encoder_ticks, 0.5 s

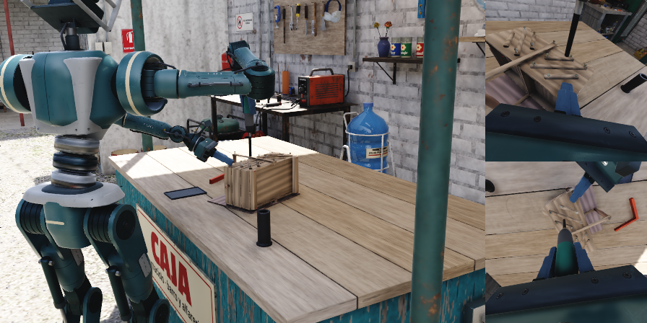R joints 83 71 -67 107 -97 102 -111, 442 -385 351, 14 -10 -99, 58 81 0, 32. L joints 66 -12 -102 62 -95 12 -15, 421 -312 169, 12 -88 -47, -99 -13 -1, 0. Torso joints 465. Base. Camera -1197 -972 599, 91 34 -24, 35 -94 -3
2988,2858,1285,3267,941,3212,783,32,2801,1916,892,2756,972,2187,1875,0,465,0,0,2048

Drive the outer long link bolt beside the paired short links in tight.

2971,2960,1300,3349,975,3200,772,0,2801,1915,891,2754,972,2189,1874,0,465,0,0,2048
